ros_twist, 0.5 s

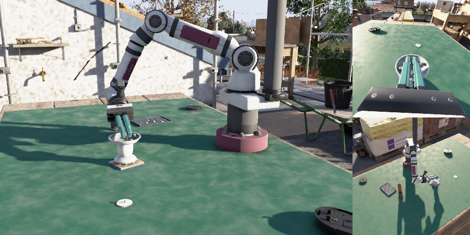R 400 38 92, 6 95 -30, 100 -7 -3, 6. Camera 615 1044 391, -33 -91 -24, -94 34 -1

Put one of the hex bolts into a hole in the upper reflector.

twist: {linear: {x: 0.000, y: 0.000, z: -0.011}, angular: {x: 0.00, y: 0.00, z: 0.00}}
gripper: {position: 0.000}
